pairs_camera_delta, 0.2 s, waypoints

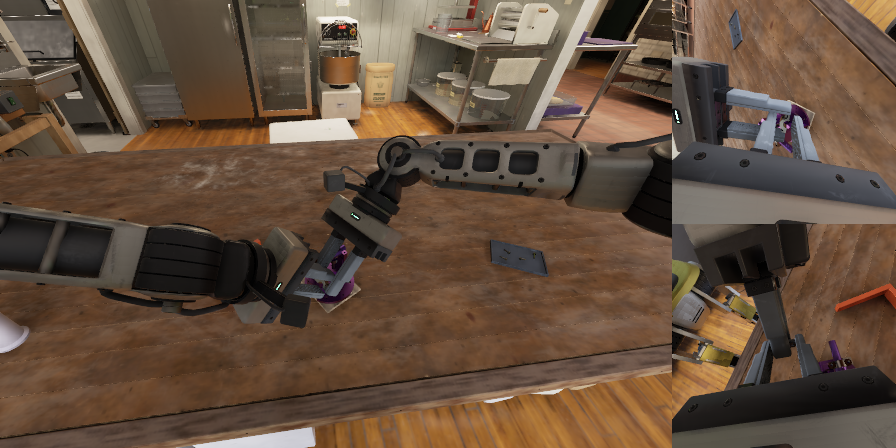R -15 85 417, -53 84 11, -63 -48 62, 31. L -23 90 411, 57 26 78, -56 82 13, 22. Base. Camera 474, 0 -76 -65

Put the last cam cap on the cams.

R: position x=+7 y=+2 z=+10 rotation rx=+0.5 ry=+0.3 rz=-0.4 grip=-31 | L: position x=-9 y=-5 z=-11 | base forward=+0 left=+0 turn_left=+0.0
